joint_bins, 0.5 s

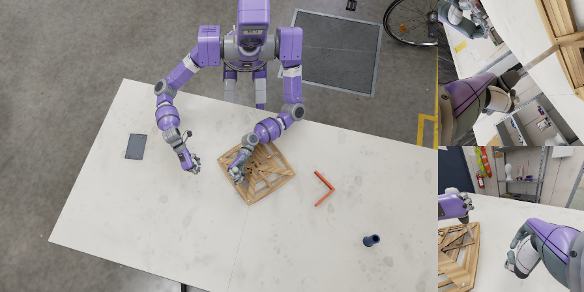R joints 58 50 -20 94 73 -58 25, 581 -242 84, 0 57 -82, 100 0 0, 0, tips 18 36 107, 18 58 108, 7 43 74, -10 40 66. L joints 75 11 -57 86 -24 -37 -26, 696 -47 153, 96 26 -6, -26 97 4, 0, tips 35 -64 102, 20 -39 67, 5 -38 66, -10 -35 60. Torso joints 356. Base. Camera 1170 -88 1689, -40 -4 -92, -1 100 -3

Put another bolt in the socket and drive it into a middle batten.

128 128 128 128 128 128 128 0 128 128 128 128 128 128 128 128 128 128 128 128 127 128 128 130 128 126 127 0 128 128 128 128 128 128 128 128 128 128 128 128 128 128 128 128
